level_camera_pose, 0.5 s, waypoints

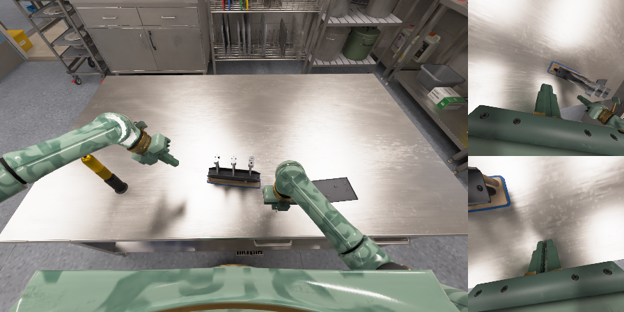R 149 637 231, 0 100 0, 100 0 0, 6. L -203 528 343, 50 86 5, 86 -50 9, 0. Base. Head 0 55. Camera 1430, 0 82 57, 100 0 0
R537659308500600500600500500006 L449632336550586505586450509000 B500500500 E500500

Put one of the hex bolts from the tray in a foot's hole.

R538662308500600500600500500000
